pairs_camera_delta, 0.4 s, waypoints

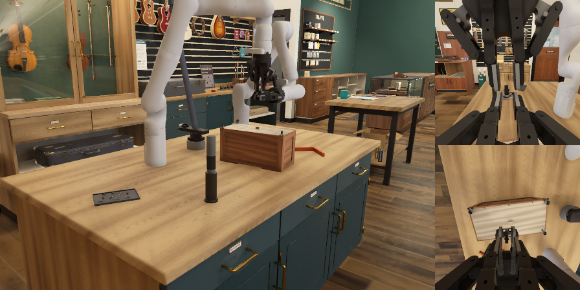R 183 -252 1469, -2 94 33, -77 -23 59, 21. L 189 -208 1492, -64 18 -75, -77 -17 62, 19. Camera 464, 1 -97 -24

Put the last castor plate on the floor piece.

R: position x=+0 y=+6 z=+1 rotation rx=+0.0 ry=+0.0 rz=-0.1 grip=-21 | L: position x=+0 y=+0 z=+0 grip=-18
